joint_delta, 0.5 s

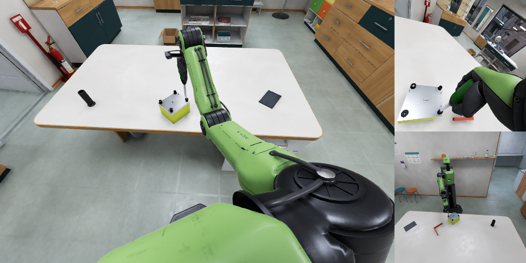R joints 53 4 77 -94 3, 698 -195 1018, -1 0 -100, 99 -10 -1, 28, tips 16 24 124, 25 67 125, 6 66 125, -10 43 56. Torso joints 692. Base. Head -22 56. Camera 117 -27 1435, 52 -21 -83, -38 -93 0

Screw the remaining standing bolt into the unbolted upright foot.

R497500494510500485t503533488i496483495m500486494r500500500 B500500500 E500499
